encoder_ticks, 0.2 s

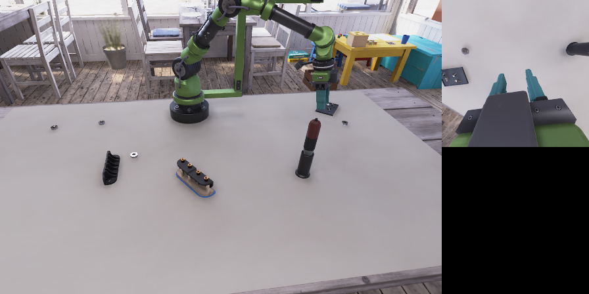R joints -50 33 17 79 -32 67 -1, 255 466 160, 12 17 -98, 80 -60 0, 44. Camera 1067 -12 604, -80 11 -60, 13 99 1
1474,2428,2243,2952,1682,2814,2035,44

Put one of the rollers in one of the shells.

1439,2493,2264,2910,1670,2764,2009,44
